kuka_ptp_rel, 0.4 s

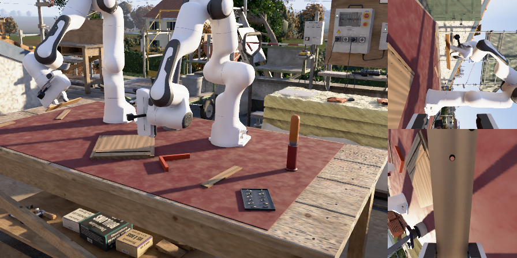R joints -40 -4 24 151 43 63 -58, 415 -360 930, -14 65 -75, 15 -73 -66, 33. L joints 6 13 5 152 101 86 -76, 406 90 949, 1 -100 0, 0 0 100, 55. Camera 1625 1195 1341, -80 -52 -28, -55 84 1

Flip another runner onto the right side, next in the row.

R: PTP_REL {A1 5.88, A2 3.79, A3 3.47, A4 0.51, A5 16.47, A6 2.03, A7 -1.55}
R: GRIP(23.9)
